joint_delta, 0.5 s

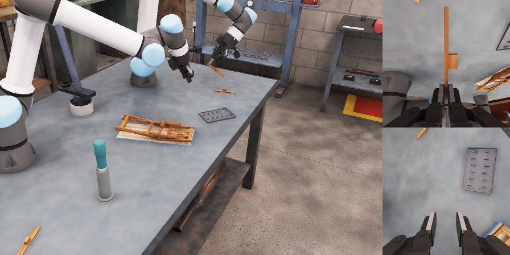R joints 39 21 95 136 68 -15, 442 179 204, 0 47 -88, 85 -47 -25, 28. L joints -34 7 106 75 81 5, 441 465 180, -43 -48 -77, 69 -72 7, 4. Camera 1077 -1069 772, -38 78 -51, 89 45 3

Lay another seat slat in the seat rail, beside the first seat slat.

R509535498550487497500 L563486524423402255496
